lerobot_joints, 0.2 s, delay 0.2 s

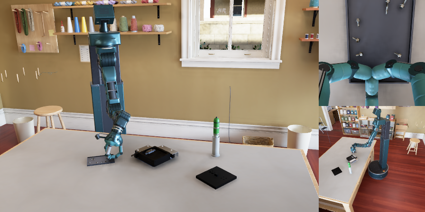R joints -4 21 86 -36 -74 -149, 554 -64 771, -1 -25 -97, -85 52 -13, 0, tips 0 -9 137, 8 4 137, -6 4 135. Torso joints 612. Base. Camera 2071 -161 1548, -92 24 -30, 26 97 -3
{"j1.pos": -4.4, "j2.pos": 21.4, "j3.pos": 85.8, "j4.pos": -36.2, "j5.pos": -74.0, "j6.pos": -148.5, "grip.pos": 0, "thumb_x.pos": 0.0, "thumb_y.pos": -8.7, "thumb_z.pos": 136.6, "index_x.pos": 7.7, "index_y.pos": 4.5, "index_z.pos": 136.8, "middle_x.pos": -6.2, "middle_y.pos": 3.6, "middle_z.pos": 134.7, "t1.pos": 611.6, "forward.pos": 0.0, "left.pos": 0.0, "turn_left.pos": 0.0}

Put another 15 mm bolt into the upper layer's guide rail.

{"j1.pos": -5.0, "j2.pos": 21.6, "j3.pos": 85.0, "j4.pos": -36.5, "j5.pos": -73.9, "j6.pos": -147.6, "grip.pos": 0, "thumb_x.pos": 0.0, "thumb_y.pos": -5.5, "thumb_z.pos": 133.7, "index_x.pos": 2.7, "index_y.pos": 2.5, "index_z.pos": 132.9, "middle_x.pos": -3.8, "middle_y.pos": 2.4, "middle_z.pos": 133.3, "t1.pos": 611.6, "forward.pos": 0.0, "left.pos": 0.0, "turn_left.pos": 0.0}
